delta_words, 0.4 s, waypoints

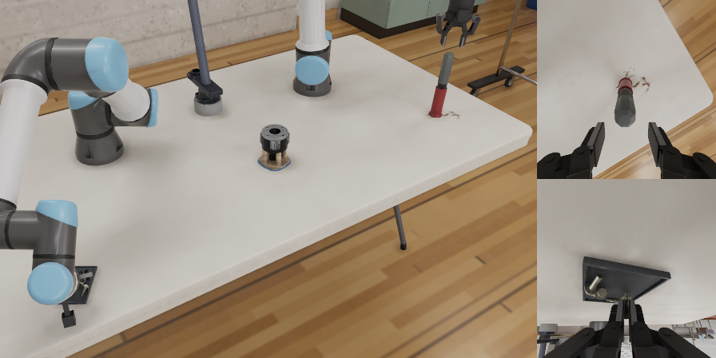R -456 944 831, -25 71 66, -94 0 -35, 5. L 616 703 1666, 0 100 -1, 100 0 -9, 50. Camera 985, 1 61 79, 100 -1 0

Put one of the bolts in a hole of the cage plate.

R left 2 up 14 away 5 tipnear 14 tipright 5 close 5 L right 0
